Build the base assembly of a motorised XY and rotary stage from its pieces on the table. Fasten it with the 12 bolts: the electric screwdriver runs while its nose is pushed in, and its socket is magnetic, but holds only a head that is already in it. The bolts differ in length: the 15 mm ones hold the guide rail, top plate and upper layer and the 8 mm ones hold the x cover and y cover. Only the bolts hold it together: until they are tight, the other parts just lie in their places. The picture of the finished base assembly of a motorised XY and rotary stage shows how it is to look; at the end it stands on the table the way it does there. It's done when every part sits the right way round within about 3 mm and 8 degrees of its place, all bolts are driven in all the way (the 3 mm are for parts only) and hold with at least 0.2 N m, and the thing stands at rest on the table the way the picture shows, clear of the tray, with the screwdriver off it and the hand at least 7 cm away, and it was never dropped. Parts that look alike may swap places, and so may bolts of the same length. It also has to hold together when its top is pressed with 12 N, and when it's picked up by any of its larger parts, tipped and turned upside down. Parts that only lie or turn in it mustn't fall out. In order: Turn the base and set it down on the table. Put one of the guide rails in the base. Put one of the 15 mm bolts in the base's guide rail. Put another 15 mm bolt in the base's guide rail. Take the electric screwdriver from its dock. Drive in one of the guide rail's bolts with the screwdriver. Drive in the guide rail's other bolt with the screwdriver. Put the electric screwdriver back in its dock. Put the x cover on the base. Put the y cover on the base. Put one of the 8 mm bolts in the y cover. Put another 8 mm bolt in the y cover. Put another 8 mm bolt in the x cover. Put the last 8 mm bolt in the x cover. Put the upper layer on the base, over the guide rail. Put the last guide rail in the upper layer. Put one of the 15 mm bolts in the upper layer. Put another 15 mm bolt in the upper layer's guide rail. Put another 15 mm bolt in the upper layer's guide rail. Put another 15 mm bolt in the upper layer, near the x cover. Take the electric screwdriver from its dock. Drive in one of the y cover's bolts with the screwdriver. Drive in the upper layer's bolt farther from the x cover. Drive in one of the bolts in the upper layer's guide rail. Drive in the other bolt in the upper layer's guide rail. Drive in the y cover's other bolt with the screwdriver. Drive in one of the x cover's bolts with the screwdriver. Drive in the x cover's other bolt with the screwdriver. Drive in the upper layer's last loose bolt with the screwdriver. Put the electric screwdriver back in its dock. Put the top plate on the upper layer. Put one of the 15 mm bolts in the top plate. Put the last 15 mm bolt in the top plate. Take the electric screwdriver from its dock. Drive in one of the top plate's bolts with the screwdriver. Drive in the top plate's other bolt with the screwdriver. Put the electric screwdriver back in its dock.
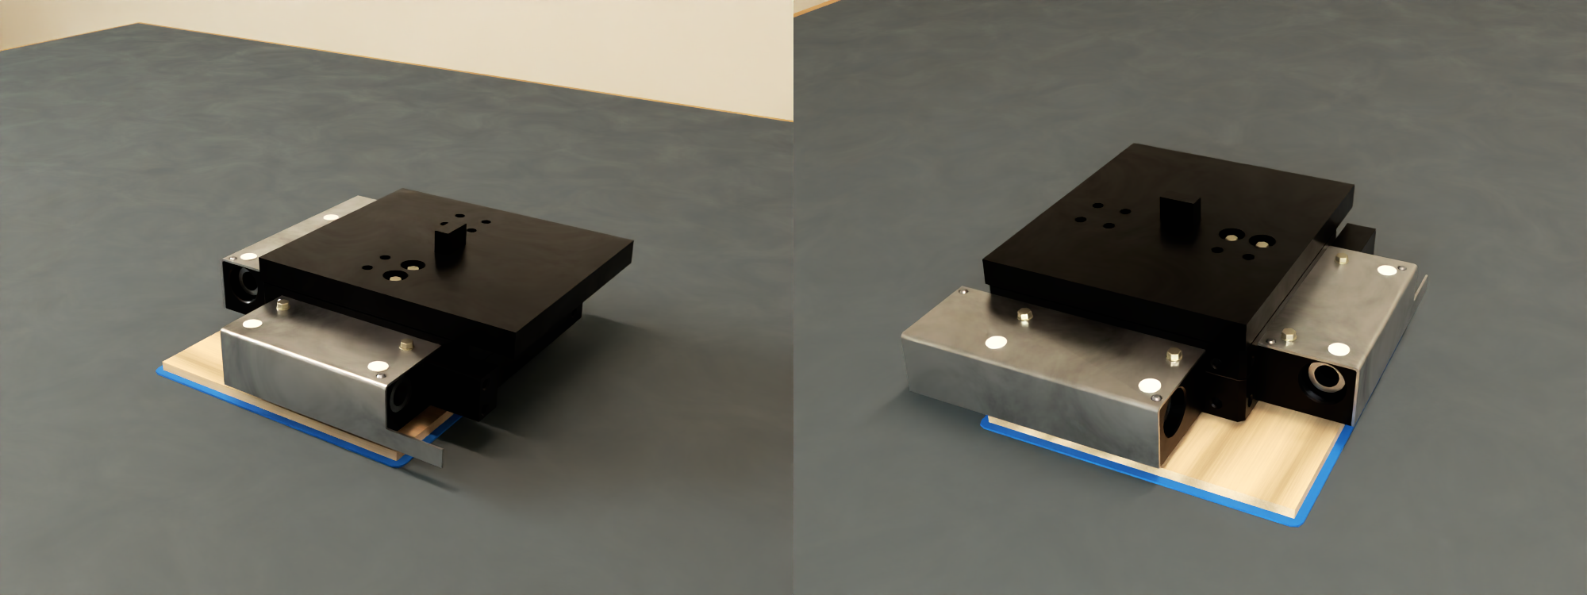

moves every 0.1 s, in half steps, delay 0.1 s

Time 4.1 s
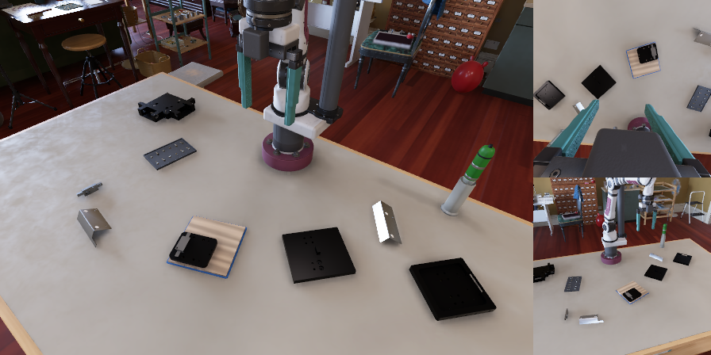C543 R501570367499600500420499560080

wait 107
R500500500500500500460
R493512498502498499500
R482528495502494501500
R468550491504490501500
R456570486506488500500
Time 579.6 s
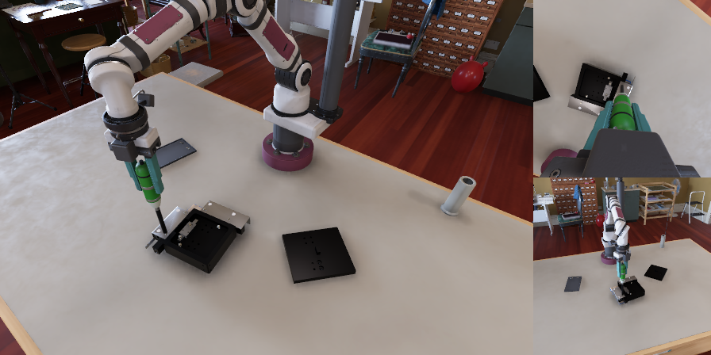C543 R441613363499600501402498520031

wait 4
R500500500
R500502500
R500504500
R500506500
R500506500
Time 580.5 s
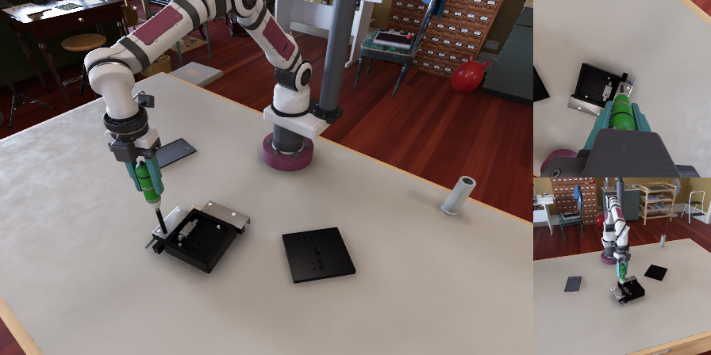C543 R441614363499600501402499520031

R500506500
R500508500
hold
hold
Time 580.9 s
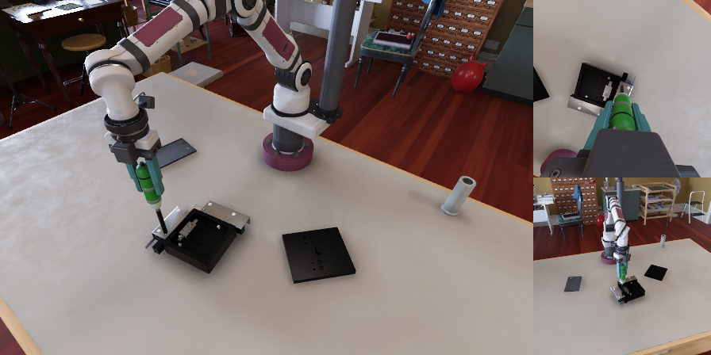C543 R441615363499600501402499520031

R500506500
R500508500
hold
R500508500
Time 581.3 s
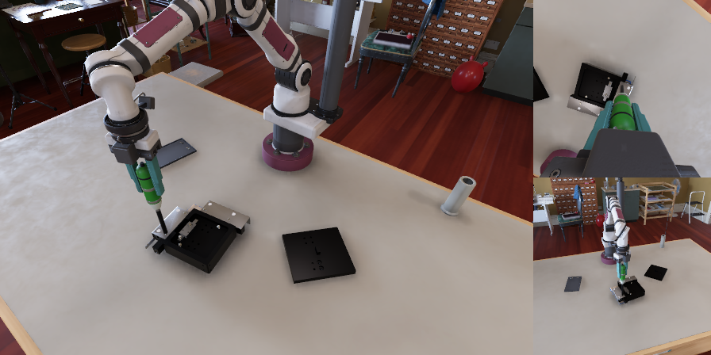C543 R441615363499600501402498520031

hold
hold
R500508500
hold
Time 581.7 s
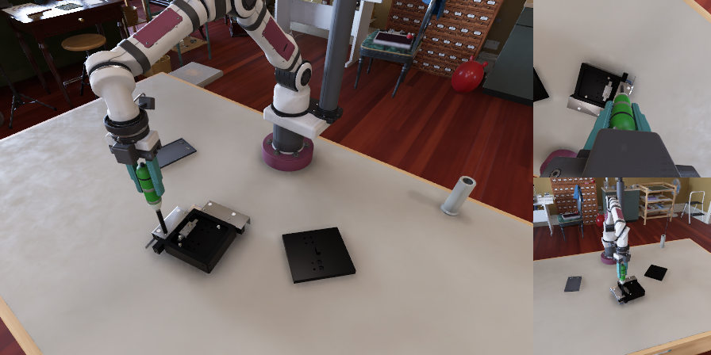C543 R441615363499600501402498520031

hold
R500508500
hold
hold
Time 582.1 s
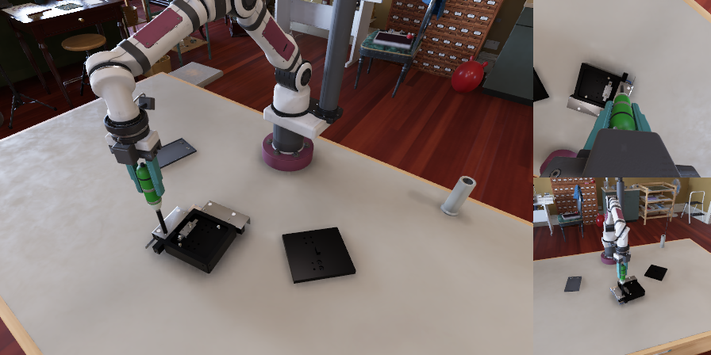C543 R441615363499600501402498520031

hold
R500510500
hold
R500508500
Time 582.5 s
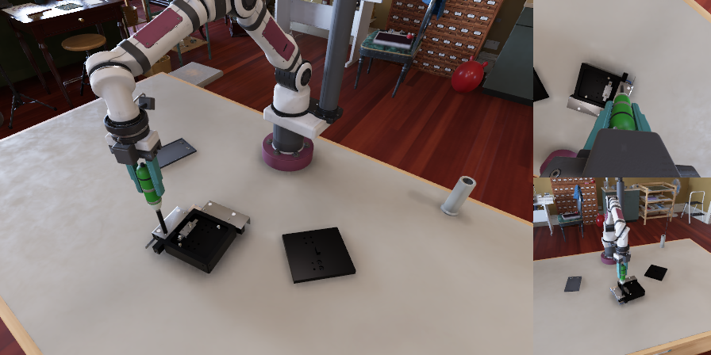C543 R441615363499600501402498520031

hold
hold
hold
hold
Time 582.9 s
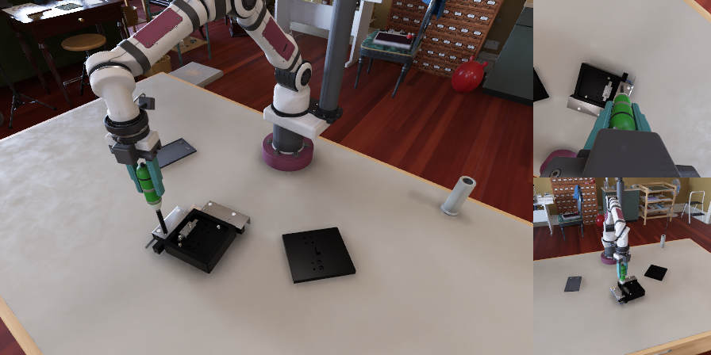C543 R441615363499600501402498520031

hold
hold
hold
hold
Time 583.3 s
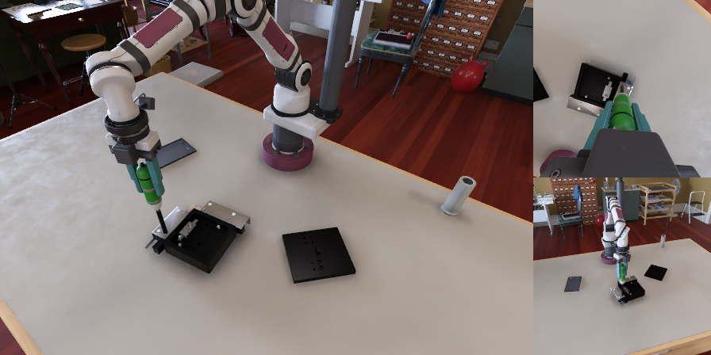C543 R441615363499600501402498520031

R500510500
hold
R500508500
hold
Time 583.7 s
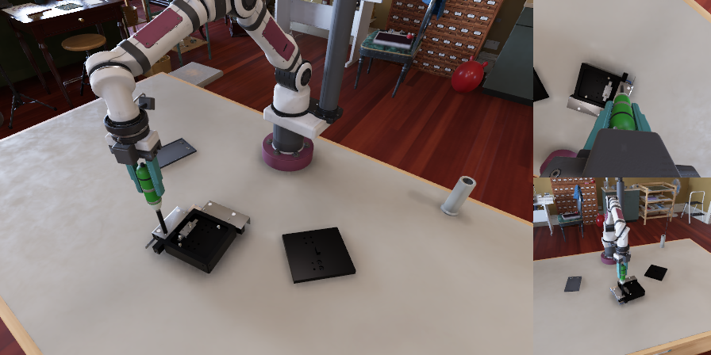C543 R441615363499600501402498520031

hold
hold
hold
hold
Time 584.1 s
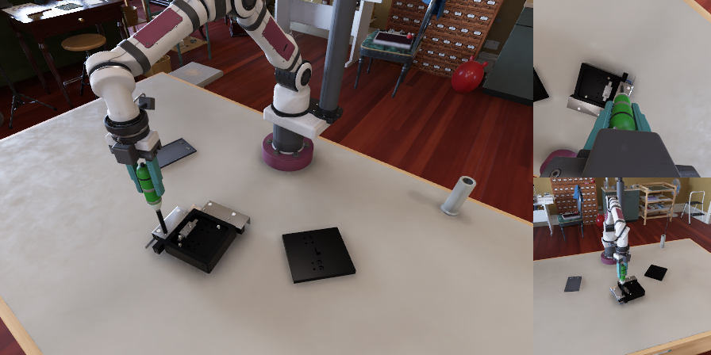C543 R441615363499600501402498520031

hold
hold
hold
hold
hold
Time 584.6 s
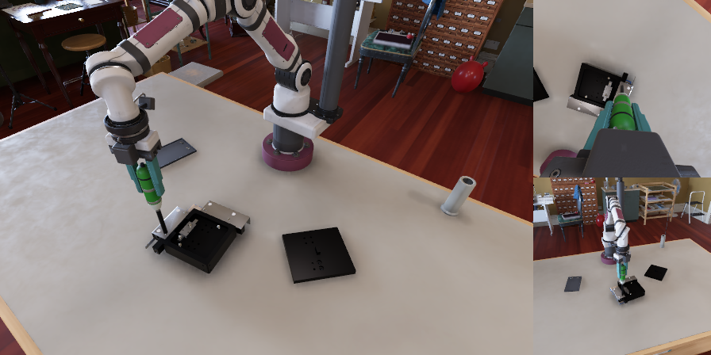C543 R441615363499600501402498520031

hold
hold
hold
hold
hold
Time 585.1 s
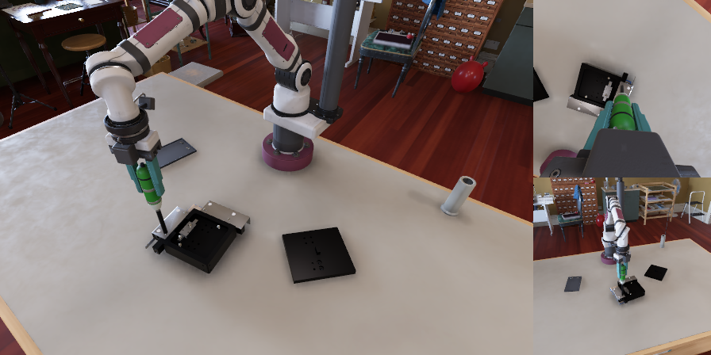C543 R441615363499600501402498520031

hold
hold
hold
hold
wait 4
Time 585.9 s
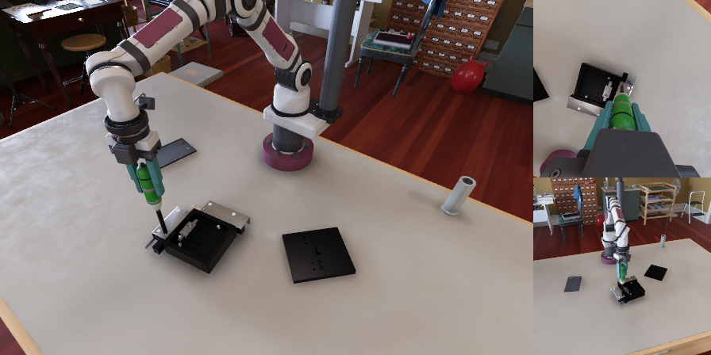C543 R441615363499600501402498520031

hold
hold
hold
hold
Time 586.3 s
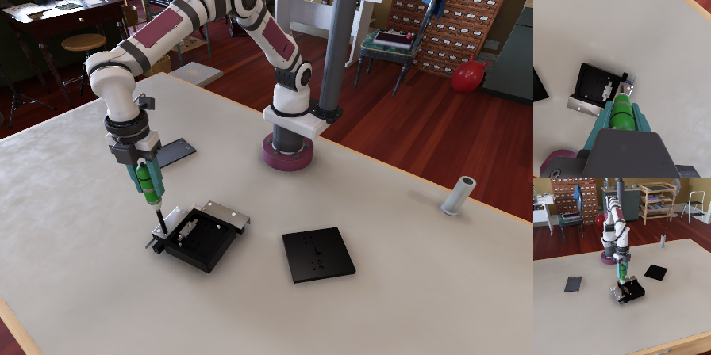C543 R441615363499600501402498520031

hold
hold
hold
hold
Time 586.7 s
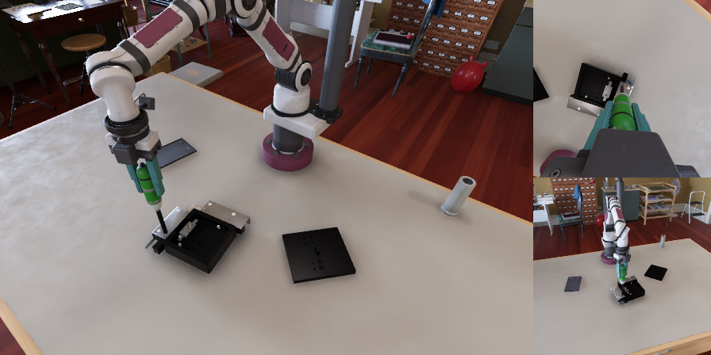C543 R441615363499600501402498520031

hold
hold
hold
hold
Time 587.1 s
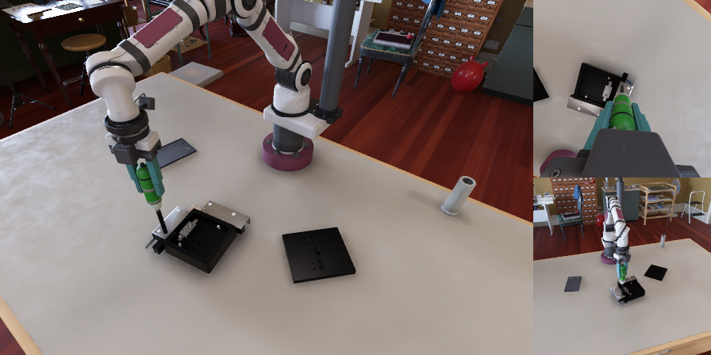C543 R441615363499600501402498520031

hold
hold
hold
hold
hold
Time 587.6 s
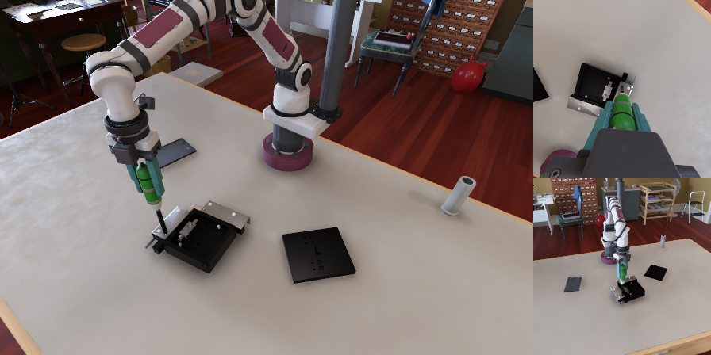C543 R441615363499600501402498520031

hold
hold
hold
hold
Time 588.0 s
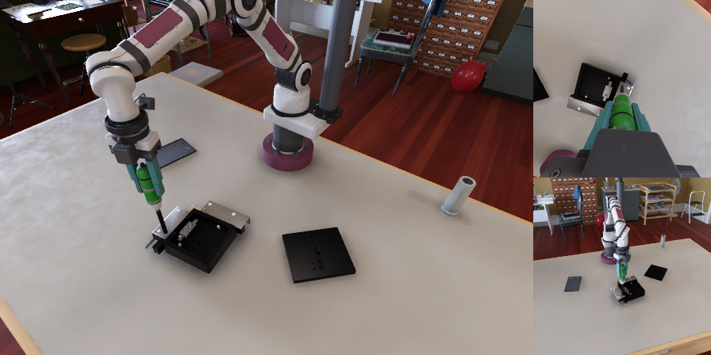C543 R441615363499600501402498520031

R500502500
R500500500
R500500500
hold
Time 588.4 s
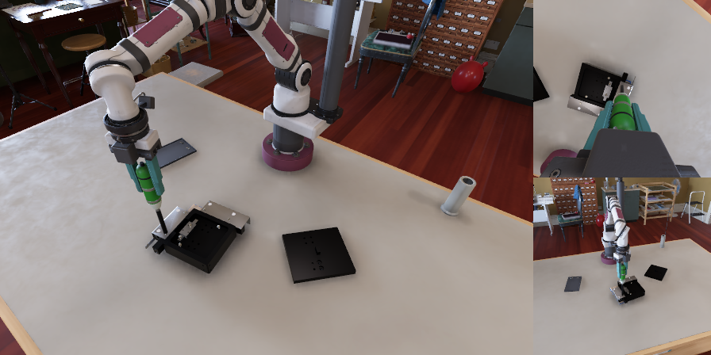C543 R441614363499600501402498520031

R501500498
hold
hold
R500500500
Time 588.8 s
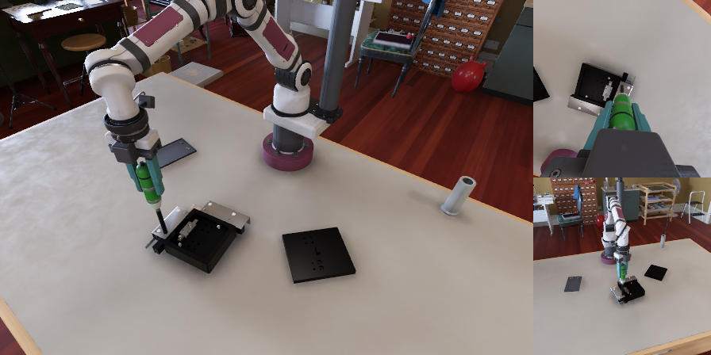C543 R441614363498600502402498520031

R500498500
hold
hold
hold
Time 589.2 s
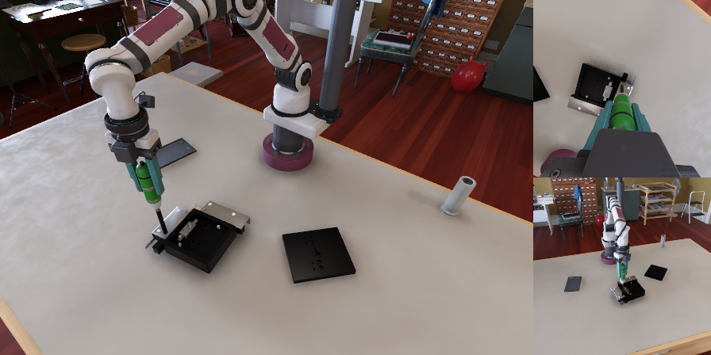C543 R441614363499600501402498520031

hold
R500498500
hold
hold
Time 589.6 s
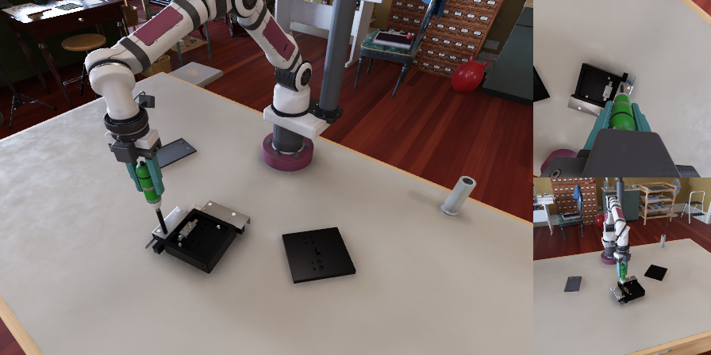C543 R441614363499600501402498520031

hold
hold
hold
hold
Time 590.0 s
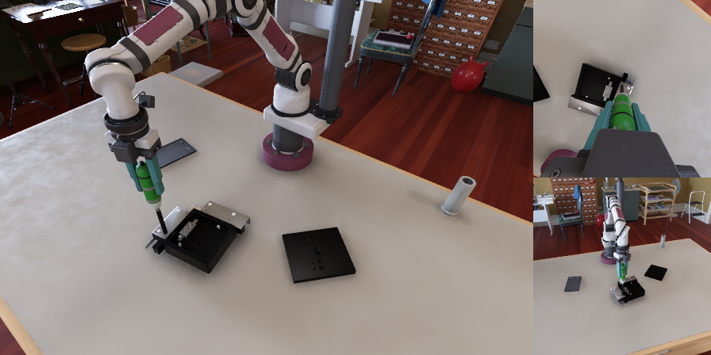C543 R441614363499600501402498520031

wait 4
R500500500
R500504500
R500506500
R500508500
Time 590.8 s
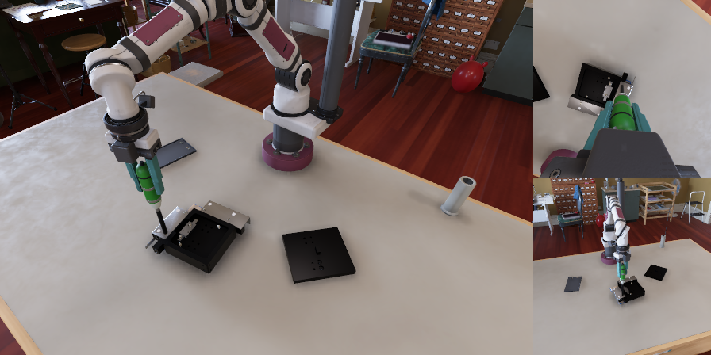C543 R441614363499600501402498520031

R500508500
R500508500
hold
R500508500
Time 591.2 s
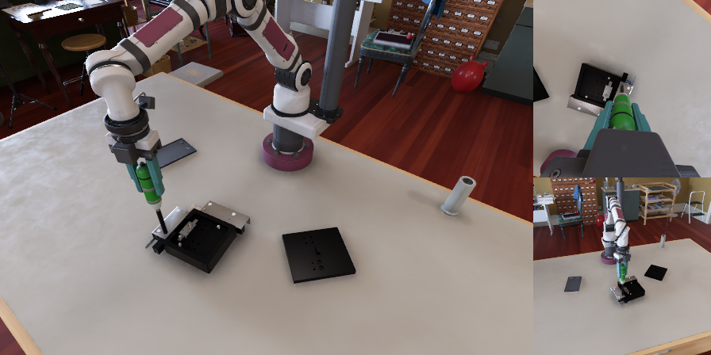C543 R441615363498600501402498520031

hold
R500508500
hold
R501508502
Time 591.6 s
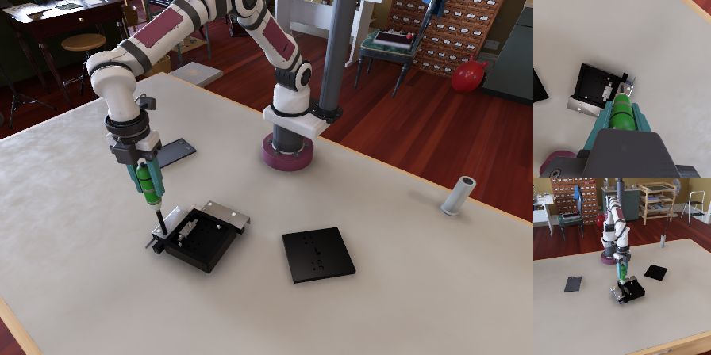C543 R441615363498600501402498520031

R501508502
R500508500
R500510500
hold
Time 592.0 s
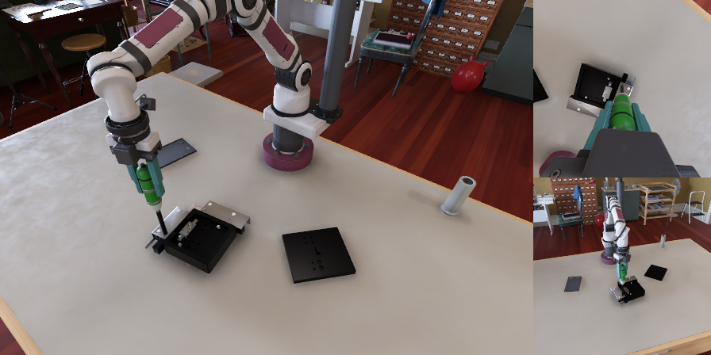C543 R441616363498600501402498520031

hold
hold
hold
hold
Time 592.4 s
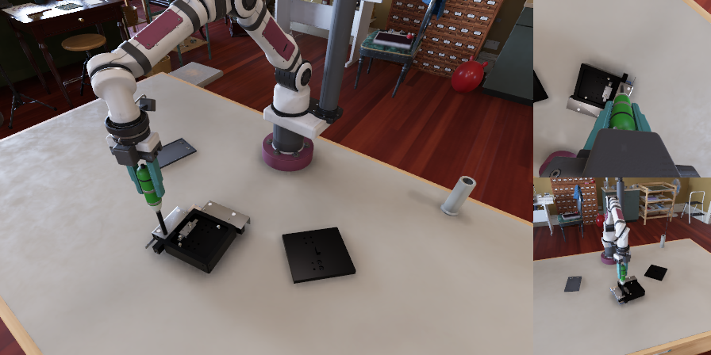C543 R441616363498600501402498520031

R501510502
hold
R500508500
hold
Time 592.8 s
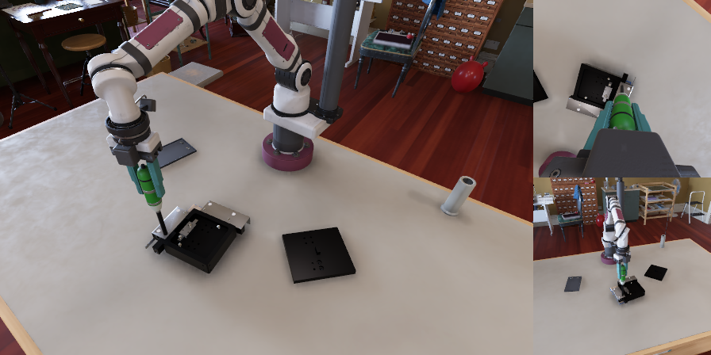C543 R441616363498600501402498520031

hold
hold
R501508502
R501510502
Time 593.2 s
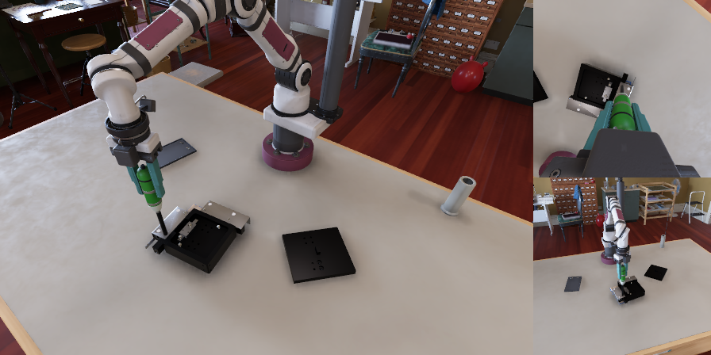C543 R441616363498600501402498520031

hold
R500508500
hold
hold
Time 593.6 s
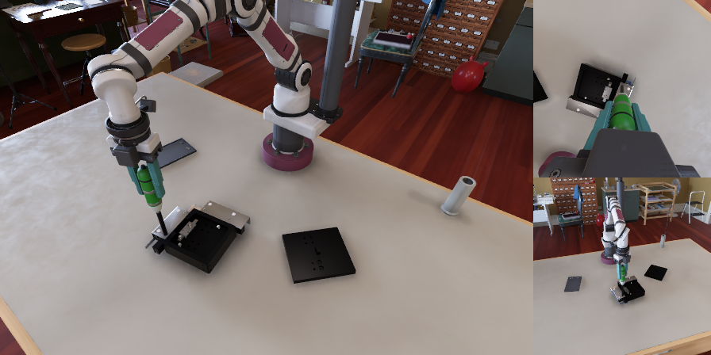C543 R441616363498600501402498520031

hold
R501508502
hold
R500510500
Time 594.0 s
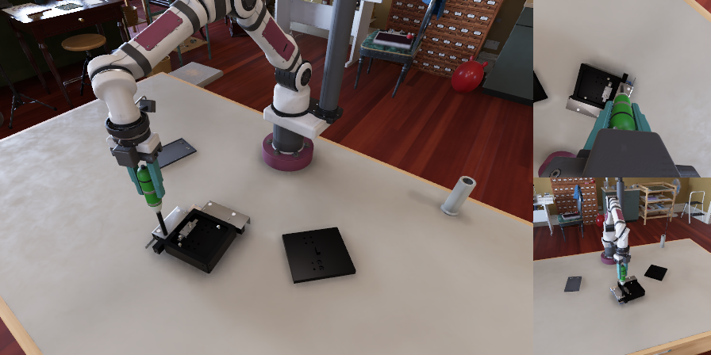C543 R441616363498600501402498520031

hold
hold
hold
hold
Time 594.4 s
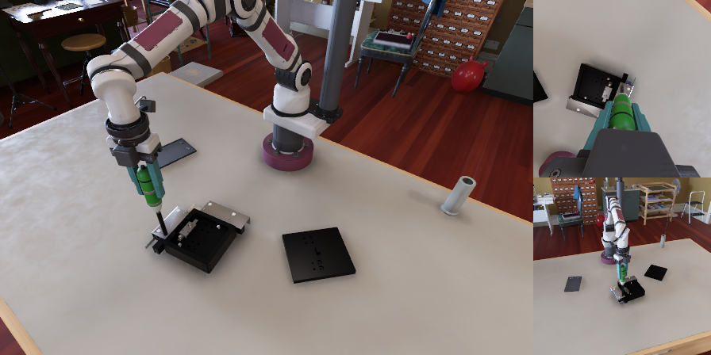C543 R441616363499600501402498520031

hold
hold
R501506502
R501498502
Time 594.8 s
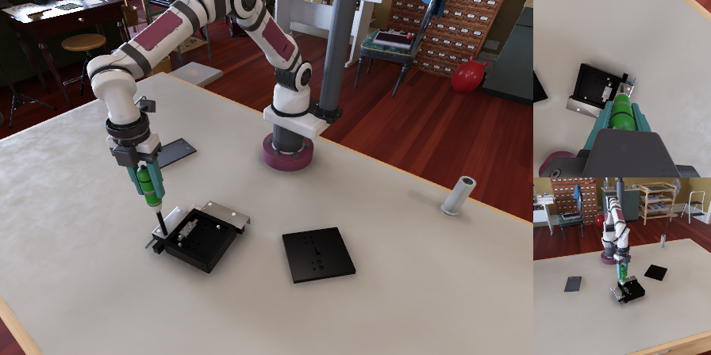C543 R441616363498600501402498520031

R502488499
R502484499
R510480493
R530486480
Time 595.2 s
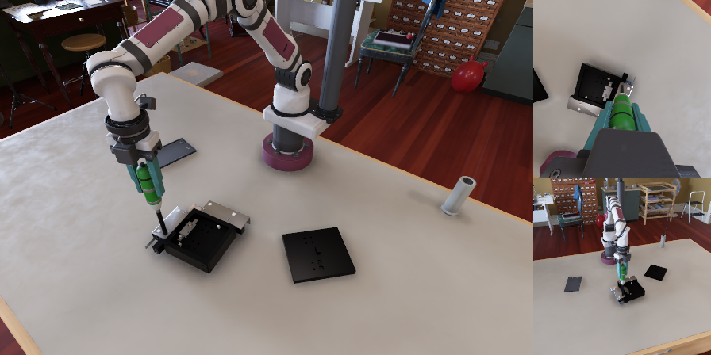C543 R442613362499600501402498520031

R543494470
R543496470499500498500
R531498478
R517502488
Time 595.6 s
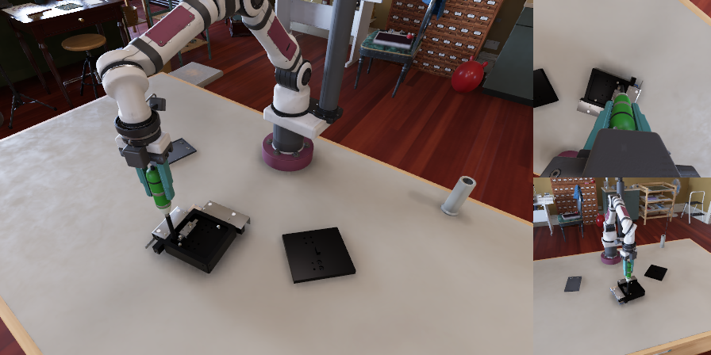C543 R449613357499600501402499521031

R507504496
R502502499
hold
hold
